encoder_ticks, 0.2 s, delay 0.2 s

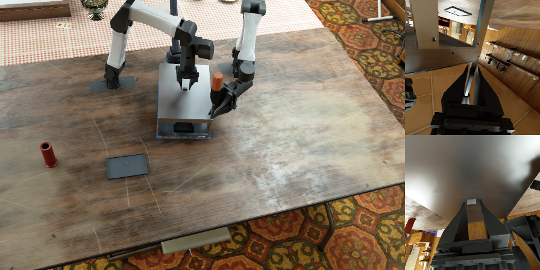R joints 56 11 88 73 112 68, 273 -32 897, 38 -11 -92, 24 97 -1, 30. L joints 22 8 134 -44 51 -5, 442 30 902, 47 -88 -10, 88 47 0, 18. Camera 1401 -410 2071, -58 25 -78, 29 95 9
2686,2178,3047,2878,3325,2824,30,2301,2136,3567,1553,2624,1995,18

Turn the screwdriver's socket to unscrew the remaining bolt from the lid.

2686,2178,3047,2878,3325,2824,30,2300,2135,3566,1554,2624,1994,0
